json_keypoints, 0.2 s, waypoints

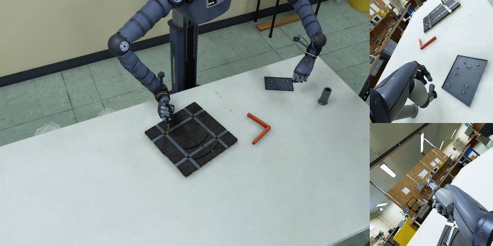R 423 -474 191, 97 23 13, 20 -96 20, 0, tips 66 95 80, 21 34 65, 6 30 59, -11 26 53, -28 40 72. L 555 189 73, 0 0 -100, -23 97 0, 1, tips 18 -35 106, 19 -59 108, 7 -43 74, -10 -40 66, -22 -39 59. Base. Camera 1246 -1119 1369, -49 41 -77, 64 77 0
{"right": {"points": [307.5, -501.7, 175.6, 421.3, -464.8, 189.2, 425.3, -484.0, 193.2], "thumb": [65.8, 95.1, 80.0], "index": [21.5, 33.6, 64.9], "middle": [5.6, 30.1, 58.7], "ring": [-11.2, 26.3, 53.5], "little": [-27.7, 40.0, 71.5]}, "left": {"points": [554.3, 189.6, 193.2, 552.3, 199.1, 73.2, 556.9, 179.1, 73.2], "thumb": [17.6, -35.3, 106.4], "index": [18.6, -58.6, 108.2], "middle": [6.6, -43.1, 73.9], "ring": [-9.7, -40.3, 65.9], "little": [-21.7, -39.2, 59.3]}, "base": [0.0, 0.0, 0.000]}

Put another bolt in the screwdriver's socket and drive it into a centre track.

{"right": {"points": [307.4, -501.2, 170.3, 421.3, -465.1, 185.2, 425.1, -484.3, 189.0], "thumb": [64.0, 96.0, 80.1], "index": [21.5, 33.9, 62.5], "middle": [5.3, 32.4, 58.6], "ring": [-10.9, 27.8, 51.3], "little": [-27.9, 40.3, 69.9]}, "left": {"points": [554.8, 189.0, 193.0, 552.7, 198.5, 72.9, 557.2, 178.8, 73.0], "thumb": [17.7, -35.3, 106.8], "index": [18.5, -58.7, 108.2], "middle": [6.5, -43.7, 74.2], "ring": [-9.7, -40.4, 65.9], "little": [-21.6, -39.2, 59.3]}}
